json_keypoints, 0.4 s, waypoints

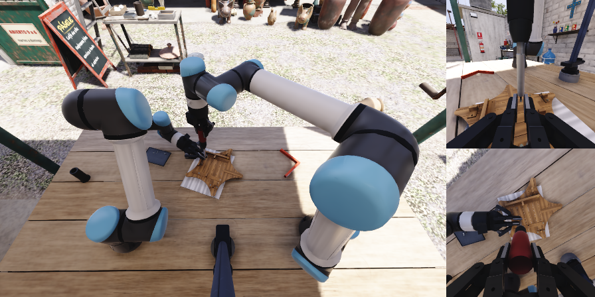R 408 88 300, -2 0 -100, -57 -82 1, 34. L 416 103 97, -57 -82 -7, -82 58 1, 10. Camera -87 -1 855, 59 0 -81, -1 -100 0
{"right": {"points": [410.0, 87.4, 420.2, 423.3, 110.0, 300.0, 392.3, 65.5, 300.4]}, "left": {"points": [485.2, 201.3, 105.3, 404.0, 112.0, 96.9, 428.5, 94.7, 96.7]}}

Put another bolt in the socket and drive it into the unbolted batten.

{"right": {"points": [410.1, 87.3, 421.0, 413.6, 96.0, 301.0, 402.2, 79.6, 301.1]}, "left": {"points": [495.7, 217.3, 111.7, 414.7, 127.9, 102.8, 439.2, 110.7, 102.8]}}
